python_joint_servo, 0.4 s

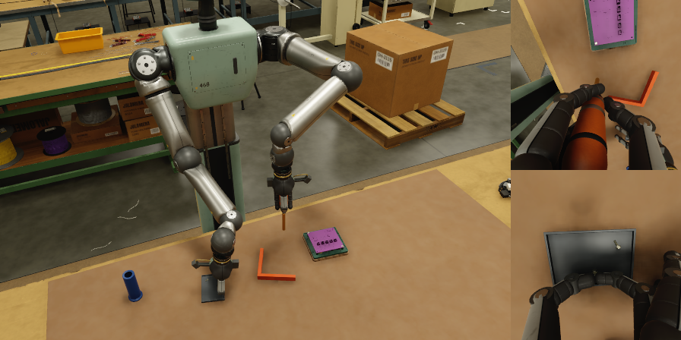R joints 26 -9 -13 49 53 -79 156, 545 -174 3, -9 -13 -99, -98 20 6, 0, tips 0 -9 127, 23 97 134, 0 6 130, -23 95 136. L joints 89 23 -114 104 -69 -4 -30, 442 113 190, -7 4 -100, 94 -33 -8, 22, tips 0 18 145, 23 3 145, 0 -22 148, -23 7 141. Torso joints 883. Base. Camera 1501 -323 1190, -77 25 -59, 34 94 -5
right.servo_j([0.450, -0.163, -0.223, 0.862, 0.921, -1.387, 2.716])
right.gripper.move(0.000)
right.move_thumb(0.000, -0.009, 0.127)
right.move_index(0.023, 0.097, 0.134)
right.move_middle(0.000, 0.006, 0.130)
right.move_ring(-0.023, 0.095, 0.136)
left.servo_j([1.550, 0.410, -1.995, 1.816, -1.210, -0.062, -0.526])
left.gripper.move(0.022)
left.move_thumb(0.000, 0.018, 0.145)
left.move_index(0.023, 0.003, 0.145)
left.move_middle(0.000, -0.022, 0.148)
left.move_ring(-0.023, 0.007, 0.141)
torso.move(0.883)
base.move(0.000, 0.000, 0.000)

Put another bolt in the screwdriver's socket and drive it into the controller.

right.servo_j([0.446, -0.149, -0.263, 0.896, 0.969, -1.433, 2.691])
right.move_thumb(0.000, -0.002, 0.125)
right.move_index(0.023, 0.089, 0.140)
right.move_middle(0.000, -0.005, 0.123)
right.move_ring(-0.023, 0.091, 0.139)
left.servo_j([1.551, 0.411, -1.994, 1.819, -1.211, -0.062, -0.523])
left.gripper.move(0.007)
left.move_thumb(0.000, -0.001, 0.137)
left.move_index(0.023, 0.004, 0.144)
left.move_middle(0.000, 0.008, 0.135)
